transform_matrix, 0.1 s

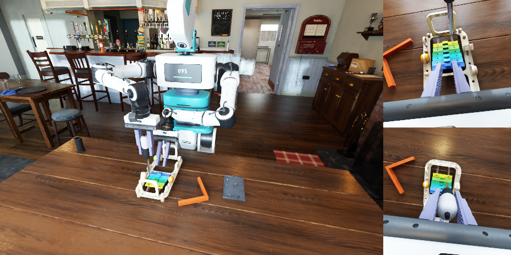R 508 -70 208, -1 1 -100, -1 -100 -1, 34. L 422 -46 82, 65 0 -76, 0 -100 0, 25. Base. Camera 1101 245 644, -88 -18 -45, -20 98 1
right matrix: 1.000 -0.010 -0.009 0.508 -0.010 -1.000 0.007 -0.070 -0.009 -0.007 -1.000 0.208; gripper: 0.034
left matrix: 0.763 0.002 0.646 0.422 -0.002 -1.000 0.005 -0.046 0.646 -0.005 -0.763 0.082; gripper: 0.025
base: 0.000 0.000 0.000

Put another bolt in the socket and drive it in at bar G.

right matrix: 1.000 -0.001 -0.006 0.509 -0.001 -1.000 0.000 -0.074 -0.006 0.000 -1.000 0.180; gripper: 0.024
left matrix: 0.765 -0.001 0.644 0.421 0.000 -1.000 -0.001 -0.047 0.644 0.000 -0.765 0.057
